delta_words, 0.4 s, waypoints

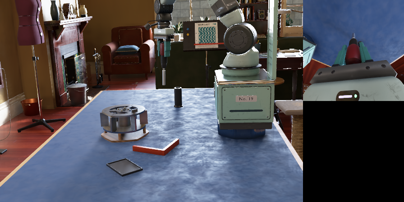R 48 235 1845, -4 100 -4, -62 0 78, 37. Camera 528, -1 25 97, 100 5 0

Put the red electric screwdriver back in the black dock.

R right 66 down 24 away 99 tipaway 2 cw 15 tipright 3 close 37
